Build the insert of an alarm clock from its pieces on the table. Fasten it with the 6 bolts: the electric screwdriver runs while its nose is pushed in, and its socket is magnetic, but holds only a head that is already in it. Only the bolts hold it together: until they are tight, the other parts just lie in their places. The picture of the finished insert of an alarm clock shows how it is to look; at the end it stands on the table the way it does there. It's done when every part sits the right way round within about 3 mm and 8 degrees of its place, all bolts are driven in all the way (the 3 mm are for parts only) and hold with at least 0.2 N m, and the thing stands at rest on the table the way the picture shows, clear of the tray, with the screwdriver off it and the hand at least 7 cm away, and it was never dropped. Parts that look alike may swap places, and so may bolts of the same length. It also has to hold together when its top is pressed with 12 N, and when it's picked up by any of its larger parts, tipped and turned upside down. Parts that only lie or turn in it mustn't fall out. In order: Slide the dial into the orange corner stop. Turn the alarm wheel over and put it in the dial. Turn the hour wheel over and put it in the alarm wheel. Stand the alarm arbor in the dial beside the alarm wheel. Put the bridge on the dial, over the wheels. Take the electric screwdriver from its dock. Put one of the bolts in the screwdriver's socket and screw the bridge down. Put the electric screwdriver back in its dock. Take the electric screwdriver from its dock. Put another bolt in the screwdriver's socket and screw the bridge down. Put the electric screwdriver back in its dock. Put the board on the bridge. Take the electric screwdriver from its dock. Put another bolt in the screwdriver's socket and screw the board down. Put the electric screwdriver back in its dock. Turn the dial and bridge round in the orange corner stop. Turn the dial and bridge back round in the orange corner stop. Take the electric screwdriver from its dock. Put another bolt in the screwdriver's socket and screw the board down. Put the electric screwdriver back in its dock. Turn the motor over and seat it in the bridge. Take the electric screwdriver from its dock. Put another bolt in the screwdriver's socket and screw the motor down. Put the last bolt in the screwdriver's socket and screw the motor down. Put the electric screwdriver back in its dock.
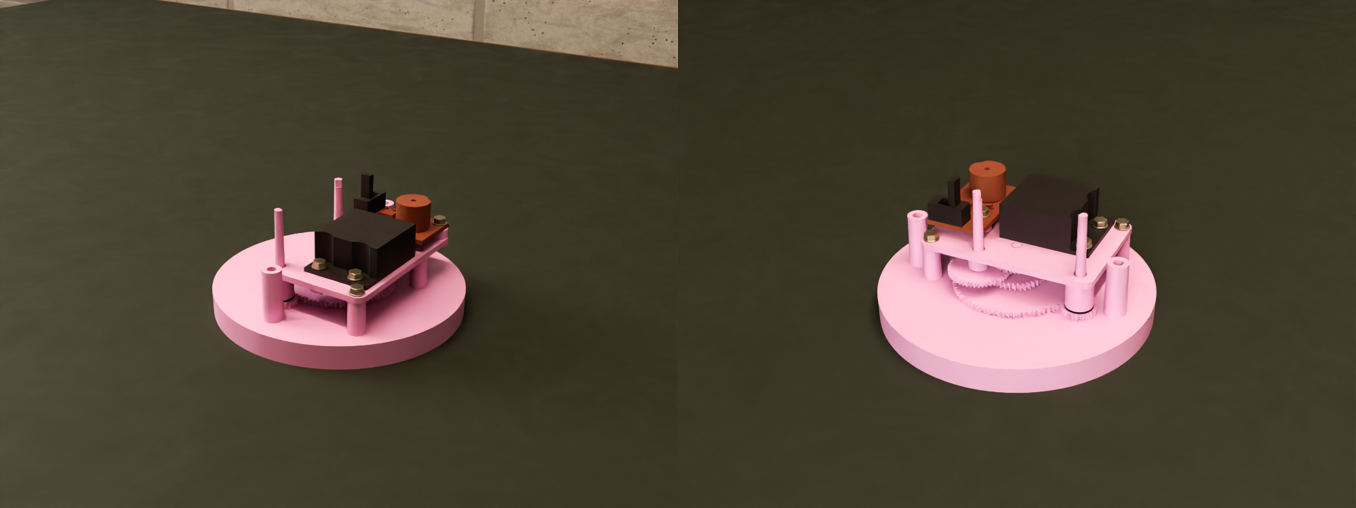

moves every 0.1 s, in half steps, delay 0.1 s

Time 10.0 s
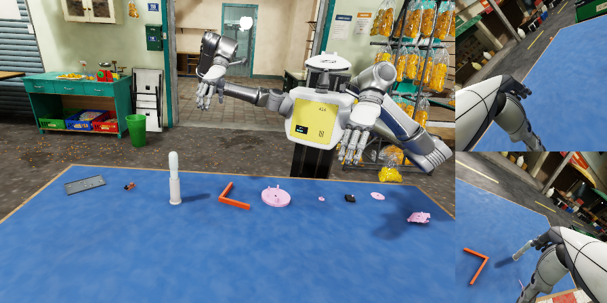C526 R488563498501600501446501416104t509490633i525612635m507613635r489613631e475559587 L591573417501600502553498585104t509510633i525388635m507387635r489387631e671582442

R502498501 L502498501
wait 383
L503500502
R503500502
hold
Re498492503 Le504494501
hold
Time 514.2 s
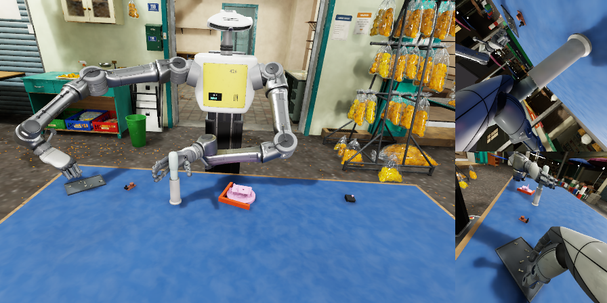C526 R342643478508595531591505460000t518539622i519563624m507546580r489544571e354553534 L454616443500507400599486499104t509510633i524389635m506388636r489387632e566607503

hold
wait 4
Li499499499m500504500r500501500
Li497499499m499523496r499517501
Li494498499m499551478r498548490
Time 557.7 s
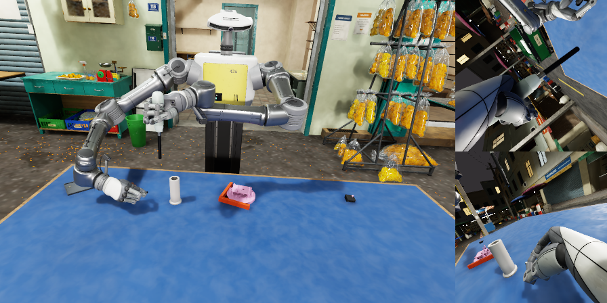C526 R428642448580547538549486414000t519545622i520556623m507549568r489546561e368588530 L447556419491506401599486490000t519449633i517436634m507459579r490463573e562564481

R553462481519516472500t500509496e529544503 Lt500497499
R547456482519514472500t500509496e527538504 Lt500497499
R540454481518512471500t500509496e527538504 Lt500497499
R535450478519514469500t500509496e527536504 Lt500497499
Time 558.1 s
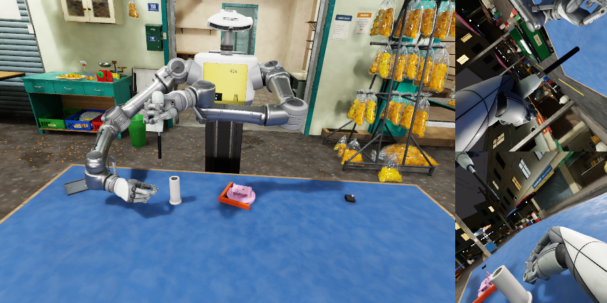C526 R439633444591524534537490408000t519545622i520556623m507549568r489546561e373597532 L447556419491506401599486490000t519449633i517436634m507459579r490463573e562564481

R529448479521512470500t500509496e528536505 Lt500497499
R524448480519512469500t500509496 Lt500497499
R520452482519510469500t500509496e531532505 Lt500497499
R514454483518510471500t500509496e533534506 Lt500497499
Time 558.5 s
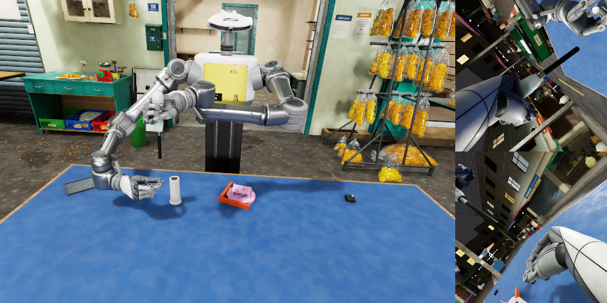C526 R446622438596499527527496404000t519545622i520556623m507549568r489546561e378604533 L447556419491506401599486490000t519449633i517436634m507459579r490463573e562564481

R509460487516508474500t500509496e530532506 Lt500497499
R504470491512506479500t500509496 Lt500497499
R502480494506504487500t500509496 Lt500497499
R501490498503504495500t500509496 Lt500497499
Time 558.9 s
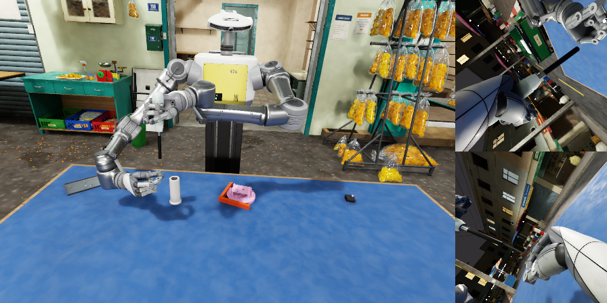C526 R448613435595478521522503402000t519545622i520556623m507549568r489546561e383610535 L447556419491506401599486490000t519449633i517436634m507459579r490463573e562564481

Rt500509496 Lt500497499
Rt500509496 Lt500497499
Rt500509496 Lt500497499
Rt500509496 Lt500497499
Rt500509496 Lt500497499
Rt500509496 Lt500497499
Rt500509496 Lt500497499
Rt499509496i501493497 Lt500497499
Rt499509496 Lt500497499
Rt499509496 Lt500497499
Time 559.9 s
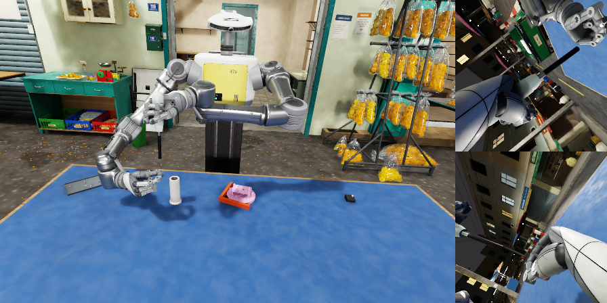C526 R448612434595475519520504402000t519545623i520556623m507549568r489546561e383610536 L447556419491506401599486490000t519449633i517436634m507459579r490463573e562564481

Rt499509496 Lt500497499
Rt499509496 Lt500497499
Rt499509495 Lt500497499
Rt499509495 Lt500497499
Rt499509495 Lt500497499
Rt499509496 Lt500497499
Rt499509496 Lt500497499
Rt499509496 Lt500497499
Rt499509496 Lt500497499
Rt499509496 Lt500497499
Rt499509496 Lt500497499
Rt499509495 Lt500497499
Rt499509495 Lt500497499
Rt499509496 Lt500497499
Rt499509496 Lt500497499
Rt499509496i501494497 Lt500497499
Rt499509496 Lt500497499
Rt499509496 Lt500497499
Rt499509496 Lt500497499
Rt499509495 Lt500497499
Rt499509495 Lt500497499
Rt499509496 Lt500497499
Rt499509496 Lt500497499
Rt499509496 Lt500497499
Rt499509495 Lt500497499
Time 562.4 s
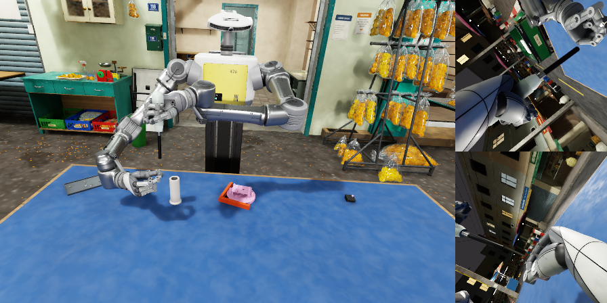C526 R448612434595475519520504402000t519544622i520556623m507549568r489546561e383610536 L447556419491506401599486490000t519449633i517436634m507459579r490463573e562564481

Rt499509495 Lt500497499
Rt499509495 Lt500497499
Rt499509496 Lt500497499
Rt499509495 Lt500497499
Rt499509495 Lt500497499
Rt499509495 Lt500497499
Rt499510495 Lt500497499
Rt499510495 Lt500497499
Rt499510495 Lt500497499
Rt499510495 Lt500497499
Rt499510495 Lt500497499
Rt499510495 Lt500497499
Rt499510495 Lt500497499
Rt499510495 Lt500497499
Rt499510495 Lt500497499
Rt499510495 Lt500497499
Rt499510495 Lt500497499
Rt499510495 Lt500497499
Rt499510495 Lt500497499
Rt499510495 Lt500497499
Rt499510495 Lt500497499
Rt499510495 Lt500497499
Rt499510495 Lt500497499
Rt499510495 Lt500497499
Rt499510495 Lt500497499
Rt499510495 Lt500497499
Rt499510495 Lt500497499
Rt499510495 Lt500497499
Rt499510495 Lt500497499
Rt499510495 Lt500497499
Rt499510495 Lt500497499
Rt499510495 Lt500497499
Rt499510495 Lt500497499
Rt499510495 Lt500497499
Rt499510495 Lt500497499
Rt499510495 Lt500497499
R503498500495500497500t499510495 L503500502t500497499
R504498498484504489500t499510495 L502508501503500500500t500497499
